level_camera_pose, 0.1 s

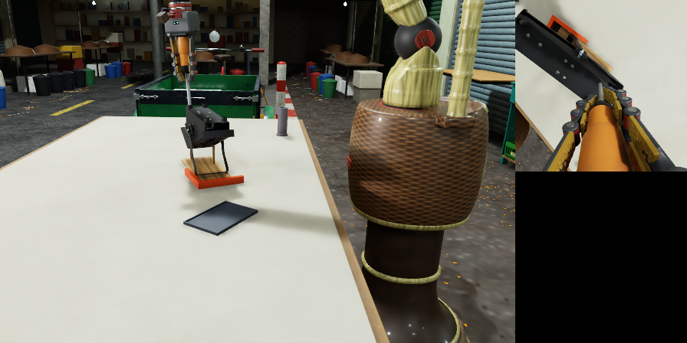R -208 129 1286, 6 100 0, -89 6 45, 25. Base. Camera 400, 0 31 95, 100 -1 0
R448532571506600500411506545025 B500500500

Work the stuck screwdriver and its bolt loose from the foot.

R448532571507600498411507545006
